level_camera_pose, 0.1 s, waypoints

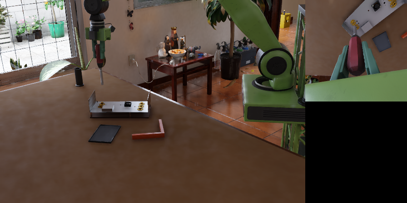R -263 465 1616, -4 100 -7, 86 0 -51, 28. Base. Camera 725, -2 39 92, 100 4 0
R434616654496600493586500449028 B500500500

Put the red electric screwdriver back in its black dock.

R434616656496600494586500449000
